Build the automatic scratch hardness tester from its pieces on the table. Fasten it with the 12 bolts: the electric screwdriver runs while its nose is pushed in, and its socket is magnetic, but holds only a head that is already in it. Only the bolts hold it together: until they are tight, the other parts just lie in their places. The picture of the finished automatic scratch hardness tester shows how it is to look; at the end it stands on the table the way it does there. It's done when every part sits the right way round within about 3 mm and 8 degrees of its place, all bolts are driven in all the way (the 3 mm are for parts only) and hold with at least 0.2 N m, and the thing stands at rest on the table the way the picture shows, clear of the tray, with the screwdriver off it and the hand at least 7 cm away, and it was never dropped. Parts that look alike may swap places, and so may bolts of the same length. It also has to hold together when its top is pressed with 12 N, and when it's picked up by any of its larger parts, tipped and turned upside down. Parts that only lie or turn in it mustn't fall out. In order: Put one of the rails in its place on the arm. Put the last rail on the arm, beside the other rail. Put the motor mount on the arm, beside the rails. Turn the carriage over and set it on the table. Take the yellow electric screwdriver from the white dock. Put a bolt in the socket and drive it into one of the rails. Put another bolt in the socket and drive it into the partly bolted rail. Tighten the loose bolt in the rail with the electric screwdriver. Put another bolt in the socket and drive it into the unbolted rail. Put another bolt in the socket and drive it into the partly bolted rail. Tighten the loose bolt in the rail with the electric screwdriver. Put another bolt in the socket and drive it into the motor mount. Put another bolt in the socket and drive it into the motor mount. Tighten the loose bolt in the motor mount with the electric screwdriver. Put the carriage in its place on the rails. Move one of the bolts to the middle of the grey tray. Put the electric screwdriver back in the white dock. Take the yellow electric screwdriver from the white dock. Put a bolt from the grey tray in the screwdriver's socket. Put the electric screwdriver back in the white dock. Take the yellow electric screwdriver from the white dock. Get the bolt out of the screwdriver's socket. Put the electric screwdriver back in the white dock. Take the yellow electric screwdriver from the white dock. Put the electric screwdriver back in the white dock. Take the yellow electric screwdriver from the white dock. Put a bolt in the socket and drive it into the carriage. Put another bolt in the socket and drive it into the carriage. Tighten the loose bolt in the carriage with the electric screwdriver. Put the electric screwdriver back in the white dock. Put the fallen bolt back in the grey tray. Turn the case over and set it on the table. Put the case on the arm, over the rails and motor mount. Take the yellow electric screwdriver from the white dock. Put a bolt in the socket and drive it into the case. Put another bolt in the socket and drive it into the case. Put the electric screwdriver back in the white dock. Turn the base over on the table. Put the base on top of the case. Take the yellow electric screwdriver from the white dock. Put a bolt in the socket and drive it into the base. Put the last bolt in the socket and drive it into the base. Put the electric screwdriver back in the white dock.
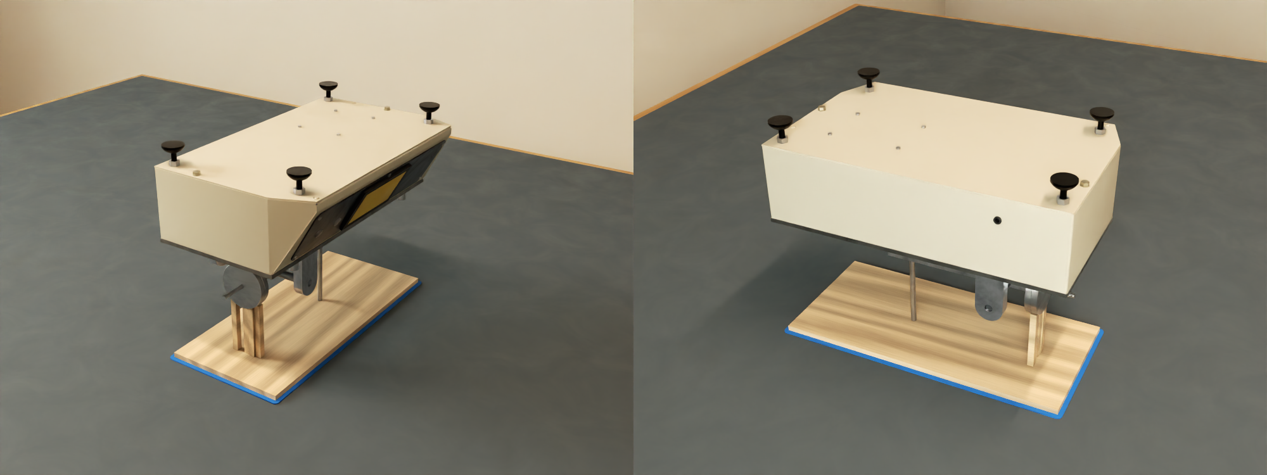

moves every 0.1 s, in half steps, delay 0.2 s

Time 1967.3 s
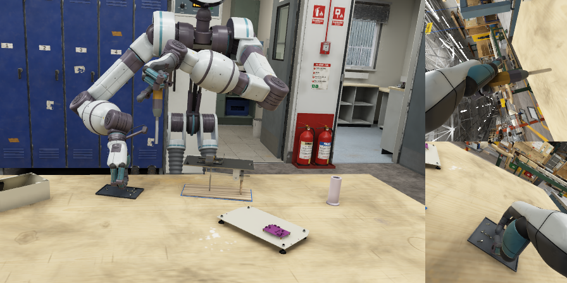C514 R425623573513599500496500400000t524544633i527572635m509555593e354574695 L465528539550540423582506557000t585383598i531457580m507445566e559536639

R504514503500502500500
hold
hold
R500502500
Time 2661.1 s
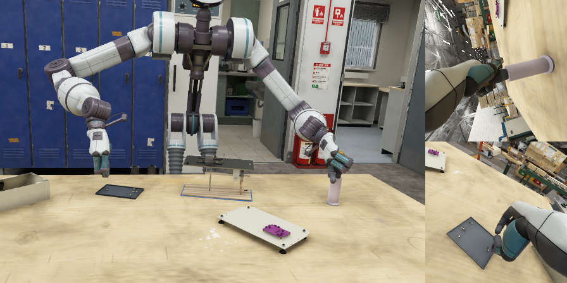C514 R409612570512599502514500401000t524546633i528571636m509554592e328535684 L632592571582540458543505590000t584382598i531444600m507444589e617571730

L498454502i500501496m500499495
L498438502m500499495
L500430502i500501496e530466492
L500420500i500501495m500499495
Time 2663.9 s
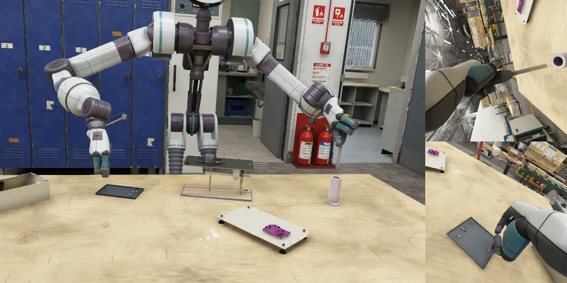C514 R409612570512599502514500401000t524546633i528571636m509554592e328535684 L632559571582539458543505590000t583382598i531453592m508451582e628558725

Li500500495m499497494
hold
hold
Li501500495m500497494
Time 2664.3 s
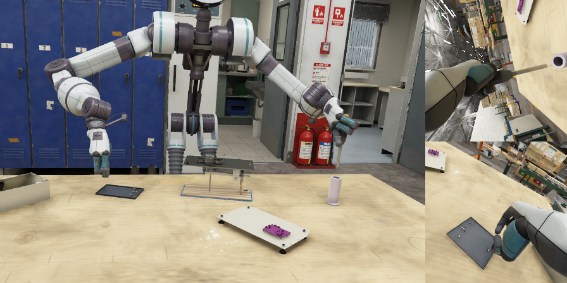C514 R409612570512599502514500401000t524546633i528571636m509554592e328535684 L632559571582539458543505590000t583382598i531454591m508452581e628558725

hold
Lm500497494
Li500500495
Lm499497494
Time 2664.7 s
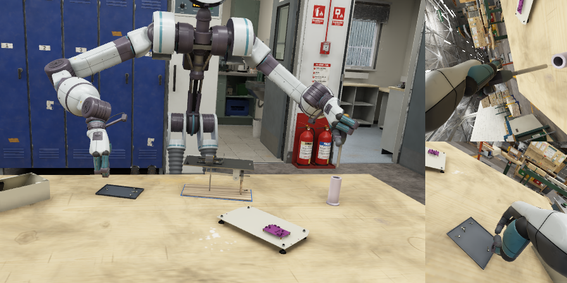C514 R409612570512599502514500401000t524546633i528571636m509554592e328535684 L632559571582539458543505590000t583382598i531454590m508452580e628558725

Li500500495
Li500500495
Lm500496494
Li500500495
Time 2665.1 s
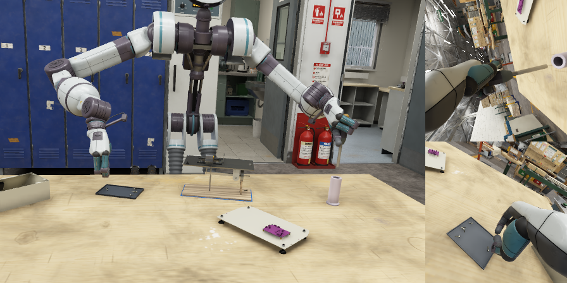C514 R409612570512599502514500401000t524546633i528571636m509554592e328535684 L632559571582539458543505590000t583382598i531455590m508453580e628558725

hold
Li500500495
Lm499496494
Li500500495
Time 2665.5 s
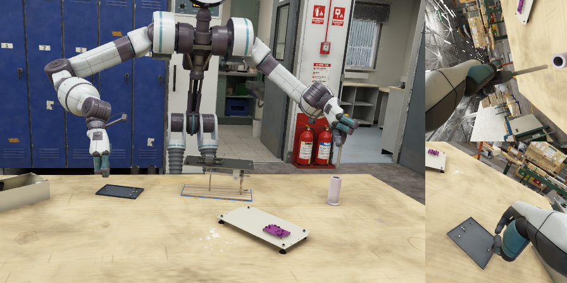C514 R409612570512599502514500401000t524546633i528571636m509554592e328535684 L632559571582539458543505590000t584382598i531456589m508453579e628558725

hold
Li500500495
Lm500496494
hold
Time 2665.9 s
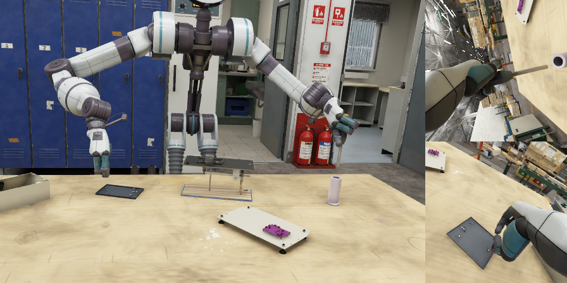C514 R409612570512599502514500401000t524546633i528571636m509554592e328535684 L632559571582539458543505590000t584382598i531456589m507454579e628558725

Li500500495
hold
L500498500502500502500
Li500500495
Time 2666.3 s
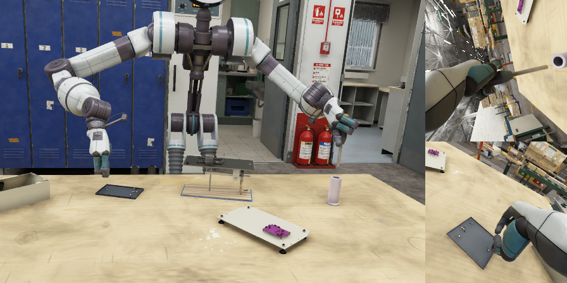C514 R409612570512599502514500401000t524546633i528571636m509554592e328535684 L632559571582539458543505590000t584382598i531456588m508454578e628558725

hold
L500500502
Li500500495m500496494
hold
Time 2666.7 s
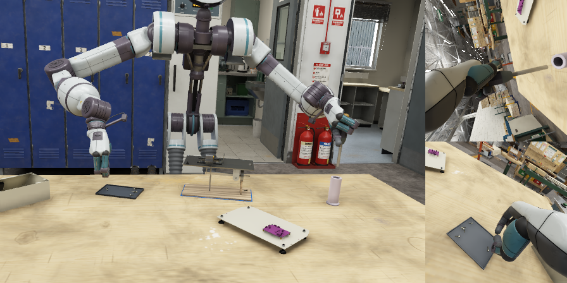C514 R409612570512599502514500401000t524546633i528571636m509554592e328535684 L632559571582540458543505590000t584382598i531456588m508454578e628557724

hold
Li500500495m499496494
hold
hold
Li500500494m500496494
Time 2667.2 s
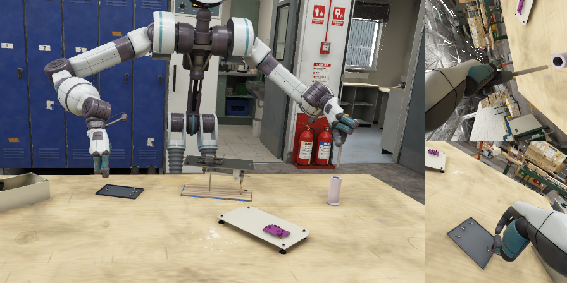C514 R409612570512599502514500401000t524546633i528571636m509554592e328535684 L632559571582540458543505590000t584382598i531457588m508454578e628557725

hold
hold
hold
Lm499496494
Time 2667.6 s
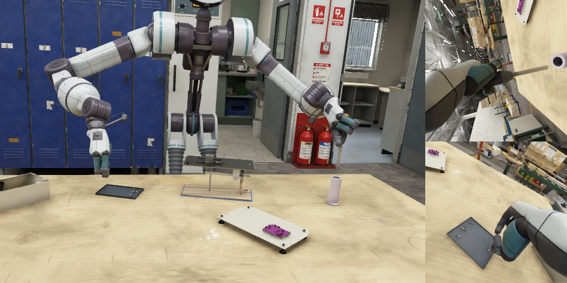C514 R409612570512599502514500401000t524546633i528571636m509554592e328535684 L632559571582540458543505590000t584382598i531457587m508454577e628557725

hold
hold
hold
Lm500496494
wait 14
L496498499
L484496497
L466492495500502502500
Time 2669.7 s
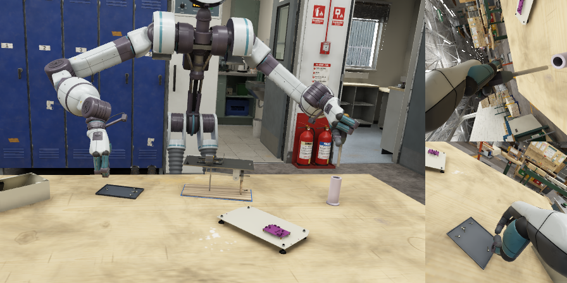C514 R409612570512599502514500401000t524546633i528571636m509554592e328535684 L632559571582540458543505590000t584382598i531457587m508455577e628557725

L441490491500506502500
L420486484500508500500
L406484482500508500500
L400478481500508502500
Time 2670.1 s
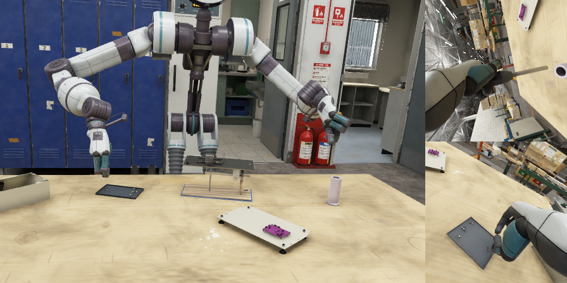C514 R409612570512599502514500401000t524546633i528571636m509554592e328535684 L623557570580540456546506589000t584382598i531457587m508455577e626559722

L398478482500508502500e470516453
L398478482500510502500
L396480482500510500500
L393480483500510500500
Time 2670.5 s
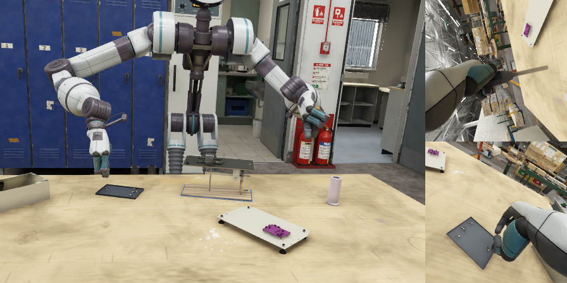C514 R409612570512599502514500401000t524546633i528571636m509554592e328535684 L601553566578539451551506586000t584382598i531457587m508455577e620563713

L395480484500510502500
L397478484502508502500m499496494
L399480483502508502500
L400480481500510502500
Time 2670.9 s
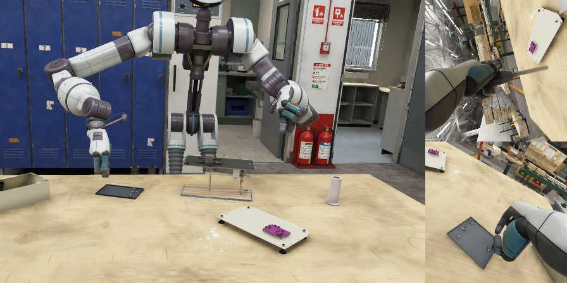C514 R409612570512599502514500401000t524546633i528571636m509554592e328535684 L579549562574539445557506582000t584382598i531457587m508455577e611567703

L400482481500510502500m500496494
L398480478500510502500
L396482478500510500500
L398478478500510500500e448498445
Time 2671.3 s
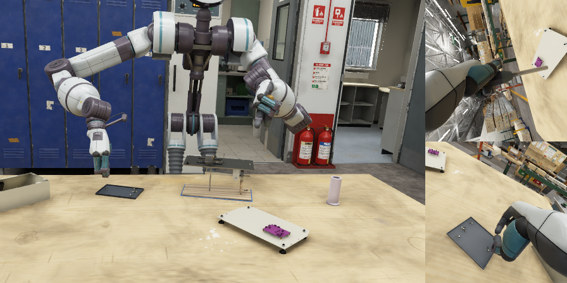C514 R409612570512599502514500401000t524546633i528571636m509554592e328535684 L558545557570540441562507578000t584382598i531458586m508455576e601570691

L400480481500510502500
L400480481500510502500
L399482483502510502500
L399478483500510502500
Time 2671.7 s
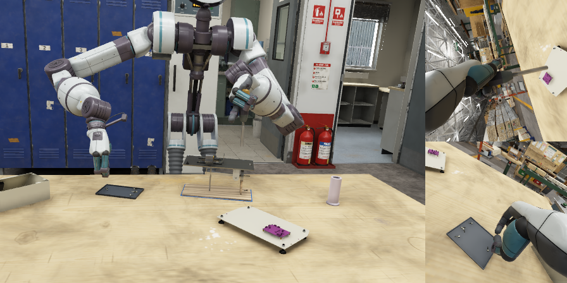C514 R409612570512599502514500401000t524546633i528571636m509554592e328535684 L536541552566539436568507573000t584382598i531458586m508455576e589570680

L398478482500510502500
L395478484500510500500
L395480484500510500500e438484453
L397482484500510502500
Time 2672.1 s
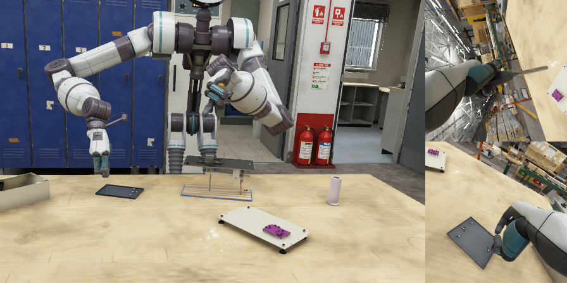C514 R409612570512599502514500401000t524546633i528571636m509554592e328535684 L514537548561539431572507569000t584382598i531458586m508455576e575570670

L399482483502510502500
L399480483502510502500
L399480483500510502500
L402478481500510502500
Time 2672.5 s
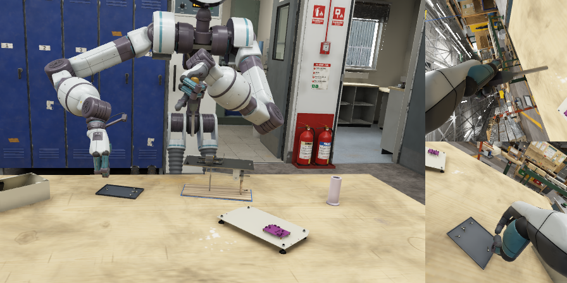C514 R409612570512599502514500401000t524546633i528571636m509554592e328535684 L492533544557539427577507564000t584382598i531458586m508455576e561567661

L406478482500510502500
L414480481500510502500
L438486486e466474475
L461490492502506500500e492470476
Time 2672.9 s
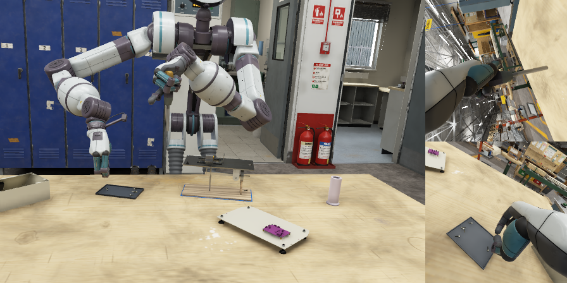C514 R409612570512599502514500401000t524546633i528571636m509554592e328535684 L472529540552539424580508559000t584382598i531458586m508455576e547562653

L484494497
hold
hold
L500498500500500502500
